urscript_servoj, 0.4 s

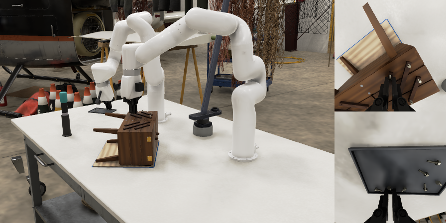R joints -38 10 -29 145 -29 29 106, 169 -701 32, -28 -13 -95, 53 -85 -4, 8. L joints 75 7 -25 116 4 58 155, 371 -51 191, 0 0 -100, -96 -29 0, 6. Camera 1191 1366 635, -56 -78 -27, -81 58 -2
servoj([-0.6702, 0.1726, -0.5040, 2.5374, -0.5036, 0.4982, 1.8580]) # right
rq_move(233) # right
servoj([1.3086, 0.1200, -0.4393, 2.0208, 0.0638, 1.0137, 2.7001]) # left
rq_move(238) # left

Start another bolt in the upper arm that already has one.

servoj([-0.6708, 0.1762, -0.5035, 2.5371, -0.5028, 0.4952, 1.8581]) # right
rq_move(229) # right
servoj([1.3108, 0.1220, -0.4363, 2.0214, 0.0645, 1.0123, 2.7051]) # left
rq_move(255) # left
